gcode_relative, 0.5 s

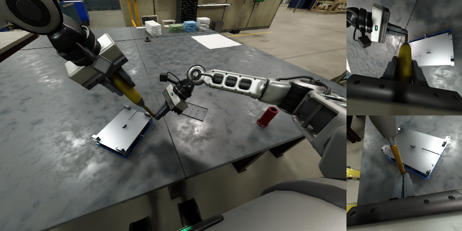R 445 -69 107, -1 72 -69, 100 0 -1, 2. L 444 15 258, 29 -35 -89, -18 90 -41, 34. Base. Head -18 47. Camera 116 -25 457, 65 -21 -73, -31 -95 0

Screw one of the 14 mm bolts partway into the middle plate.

T1 G91 G1 X-0.9 Y-0.7 Z-2.2 A-0.2 B0.0 C0.0 S13.4
T2 G91 G1 X0.0 Y0.0 Z0.0 A0.0 B0.0 C0.0 S0.0
